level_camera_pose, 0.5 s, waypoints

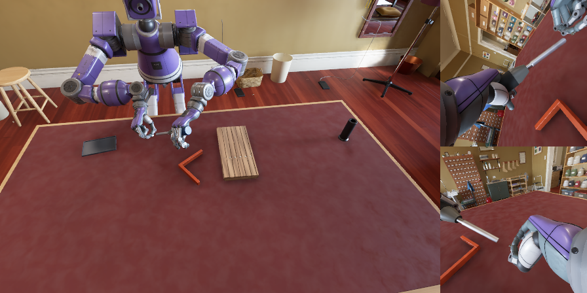R -291 707 716, 57 74 -36, -50 -3 -86, 0, tips 18 41 106, 19 53 107, 6 45 63, -10 43 56. L -128 639 606, 12 83 -55, 77 27 58, 0, tips 18 -68 114, 21 -74 125, 4 -42 121, -13 -61 121. Base. Camera 789, 1 73 68, 100 -2 0
R427677429557574464450497414000t500500500i500500500m500500500r500500500 L468660402512583445577527558000t500500500i500500500m500500500r500500500 B500500500

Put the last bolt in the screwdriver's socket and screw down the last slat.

Rt500505497i501494497 L466661402512583445577527558000t503481486i501511498m501505498
